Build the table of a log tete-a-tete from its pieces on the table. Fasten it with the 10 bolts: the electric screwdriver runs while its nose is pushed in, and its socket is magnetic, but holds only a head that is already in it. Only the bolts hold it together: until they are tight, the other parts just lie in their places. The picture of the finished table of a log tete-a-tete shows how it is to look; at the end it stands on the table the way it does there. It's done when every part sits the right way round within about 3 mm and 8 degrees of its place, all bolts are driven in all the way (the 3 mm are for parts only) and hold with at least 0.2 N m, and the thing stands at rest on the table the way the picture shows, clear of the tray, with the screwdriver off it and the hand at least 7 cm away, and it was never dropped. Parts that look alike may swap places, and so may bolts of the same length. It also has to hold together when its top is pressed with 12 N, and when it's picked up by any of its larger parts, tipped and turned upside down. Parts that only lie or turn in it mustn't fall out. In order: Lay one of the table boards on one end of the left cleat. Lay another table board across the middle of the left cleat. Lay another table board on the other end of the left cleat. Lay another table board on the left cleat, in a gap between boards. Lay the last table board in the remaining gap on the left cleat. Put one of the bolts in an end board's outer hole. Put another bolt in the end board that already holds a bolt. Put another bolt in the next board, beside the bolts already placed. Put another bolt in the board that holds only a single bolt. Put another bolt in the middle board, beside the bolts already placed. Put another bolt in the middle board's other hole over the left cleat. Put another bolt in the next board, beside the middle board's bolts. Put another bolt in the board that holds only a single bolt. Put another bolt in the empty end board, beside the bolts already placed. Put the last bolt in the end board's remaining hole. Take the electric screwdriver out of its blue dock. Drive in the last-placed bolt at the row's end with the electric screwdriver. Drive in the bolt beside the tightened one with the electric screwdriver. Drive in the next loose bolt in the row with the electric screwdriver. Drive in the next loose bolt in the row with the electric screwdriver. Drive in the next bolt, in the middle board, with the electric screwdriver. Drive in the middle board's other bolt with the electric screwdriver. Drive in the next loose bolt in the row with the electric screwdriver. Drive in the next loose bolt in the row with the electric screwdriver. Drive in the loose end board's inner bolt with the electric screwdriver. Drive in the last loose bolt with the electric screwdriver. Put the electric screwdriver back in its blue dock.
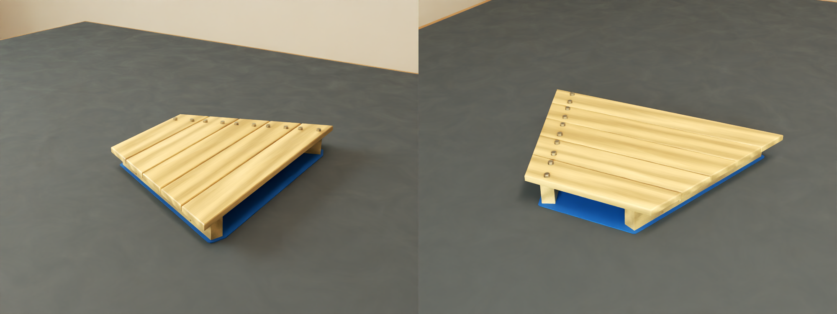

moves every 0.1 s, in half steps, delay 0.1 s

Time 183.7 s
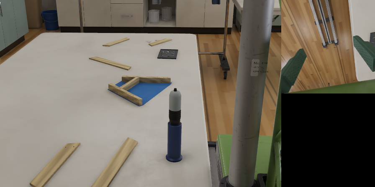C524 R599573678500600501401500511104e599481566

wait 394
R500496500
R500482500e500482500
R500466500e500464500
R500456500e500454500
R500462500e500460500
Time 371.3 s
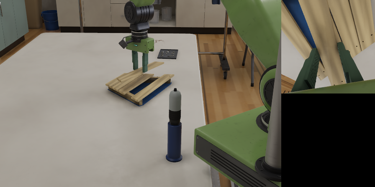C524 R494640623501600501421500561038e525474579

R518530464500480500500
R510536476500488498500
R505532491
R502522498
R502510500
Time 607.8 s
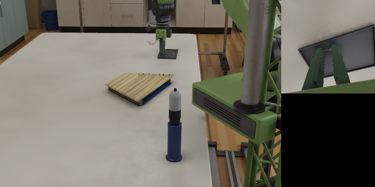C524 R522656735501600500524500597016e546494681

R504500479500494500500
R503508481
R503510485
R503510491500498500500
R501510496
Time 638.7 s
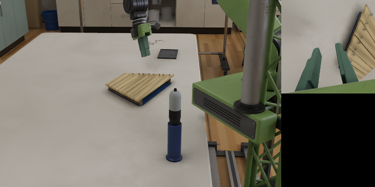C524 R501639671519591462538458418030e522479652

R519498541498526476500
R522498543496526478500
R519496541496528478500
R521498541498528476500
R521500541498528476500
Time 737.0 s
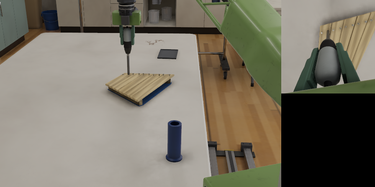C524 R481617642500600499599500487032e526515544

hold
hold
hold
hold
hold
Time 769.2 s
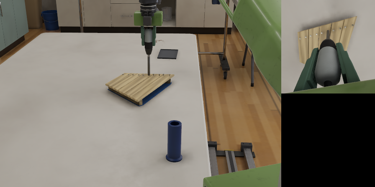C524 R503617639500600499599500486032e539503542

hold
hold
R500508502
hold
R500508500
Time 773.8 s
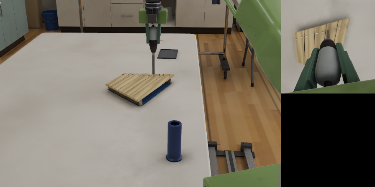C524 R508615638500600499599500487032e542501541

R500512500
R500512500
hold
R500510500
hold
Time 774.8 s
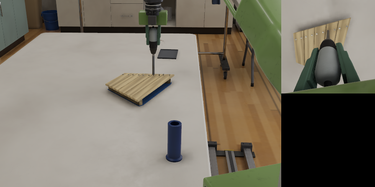C524 R508616639500600499599500487032e542501542

hold
hold
R500510500
hold
hold
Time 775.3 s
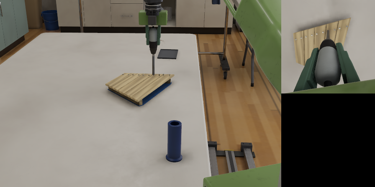C524 R508617639500600499599500487032e542501542

hold
hold
R500510500
hold
hold
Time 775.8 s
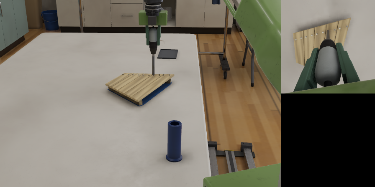C524 R508617639500600499599500487032e542501542

hold
R500510500
hold
hold
R500510500
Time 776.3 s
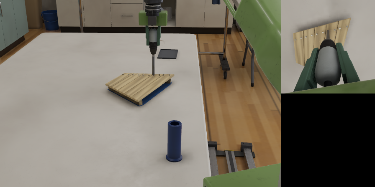C524 R508617639500600499599500487032e542501542

hold
hold
hold
hold
hold
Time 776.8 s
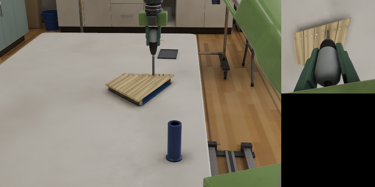C524 R508617639500600499599500487032e542501542

hold
hold
R502510500
hold
hold
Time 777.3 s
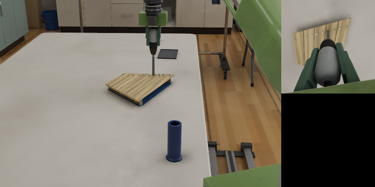C524 R508617639500600499599500487032e542501542

hold
R500510500
hold
hold
hold
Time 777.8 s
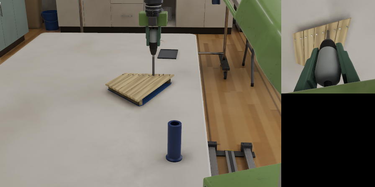C524 R508617639500600499599500487032e542501542

hold
hold
hold
hold
hold
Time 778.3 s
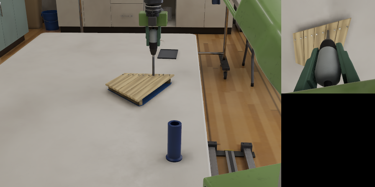C524 R508617639500600499599500487032e542502542

hold
hold
R502502500
R502486500
R504472499
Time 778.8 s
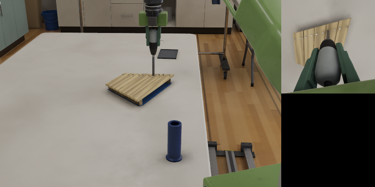C524 R508617639500600499599500487032e542501542

R514470498
R518476499
R514490500
hold
hold
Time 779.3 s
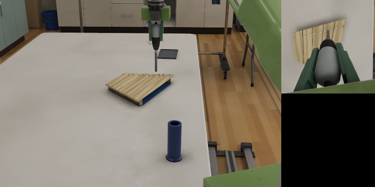C524 R511612638500600499599500486032e544498540

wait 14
R508500499
R518500497
R518504499
R510508498
R502512500
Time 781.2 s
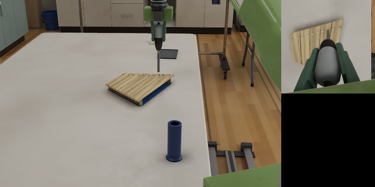C524 R514613638500600499599500486032e546498541

R502510500
R500510500
R500512500
R500512500
R500510500
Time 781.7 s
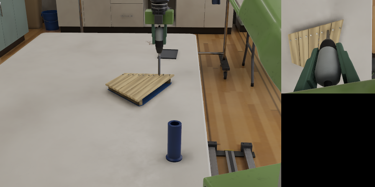C524 R514616638500600499599500486032e545499541

R498512500
hold
hold
hold
hold
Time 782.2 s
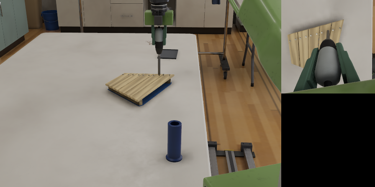C524 R514616638500600499599499486032e545499542

hold
R500508502
hold
R500508500
R500508500
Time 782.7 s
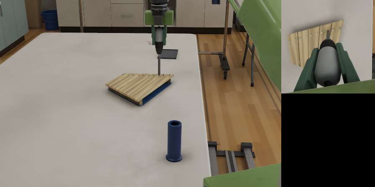C524 R514617638500600499599500487032e545499542

R500508500
hold
hold
R500508500
hold
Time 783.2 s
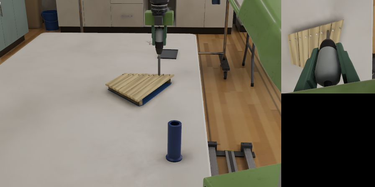C524 R514617638500600499599500487032e545499542

R500508498
hold
R500508500
hold
hold
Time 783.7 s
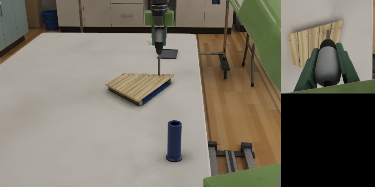C524 R514617638500600499599500487032e545499542

hold
hold
hold
R500508500
hold
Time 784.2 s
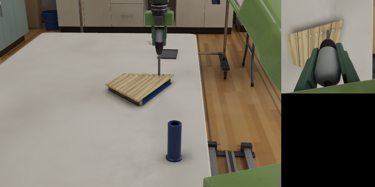C524 R514617638500600499599500487032e545499542

hold
R500508500
hold
hold
R502508500
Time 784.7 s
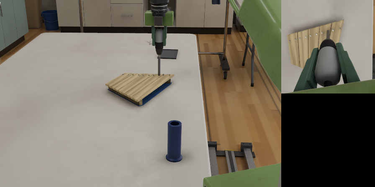C524 R514617638500600499599500487032e545499542

hold
R500508500
hold
R500510500
hold
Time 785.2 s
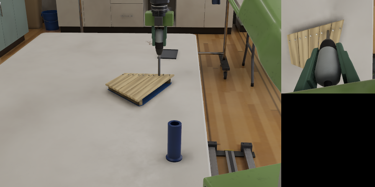C524 R514617638500600499599500487032e545499542

hold
R502508498
hold
hold
hold
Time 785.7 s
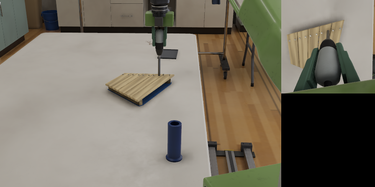C524 R514617638500600500599500488032e545499542

hold
hold
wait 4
R500496500
R500480500
R504472499
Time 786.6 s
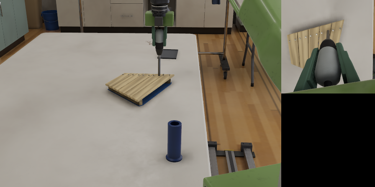C524 R514617638500600499599500487032e545499541

R510468498
R510480498
R506494499
hold
hold
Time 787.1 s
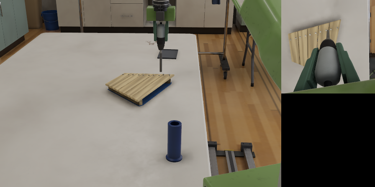C524 R516612638500600499599500487032e547496540

hold
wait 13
R508500499
R514504500
R514506500
R508508499
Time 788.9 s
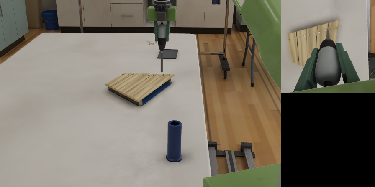C524 R517613637500600499599500487032e548496540

R506510497
R504510499
R502510500
R500510500
R500514500
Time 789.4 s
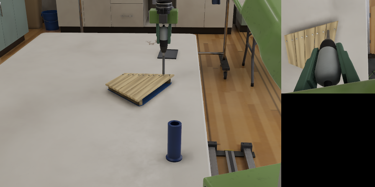C524 R518615637500600500599500487032e548496541

R500516500
R502514500
hold
hold
hold
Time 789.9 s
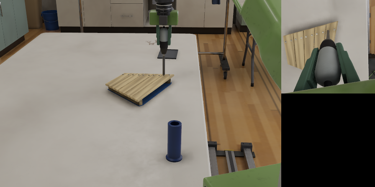C524 R519616637500600499599499487032e548497541

hold
hold
hold
hold
R500510500
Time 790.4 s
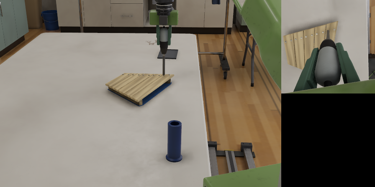C524 R519616637500600499599500487032e548497541

hold
hold
hold
hold
R500510500
